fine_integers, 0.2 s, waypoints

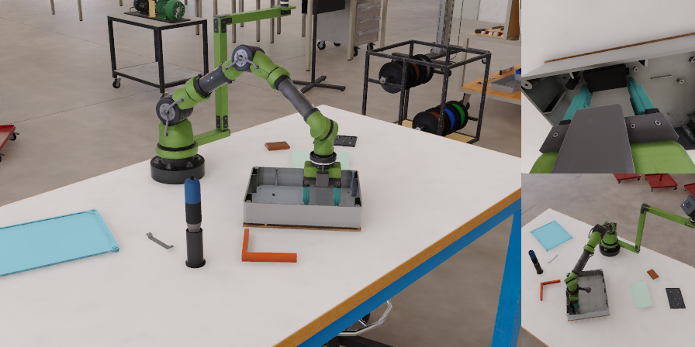R 522 75 41, -1 1 -100, -76 -65 0, 69. Camera 1523 -1155 803, -65 65 -39, 71 71 0
52182,7542,4115,-28484,13110,141,6883

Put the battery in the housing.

52182,7542,5115,-28526,13108,-91,6883
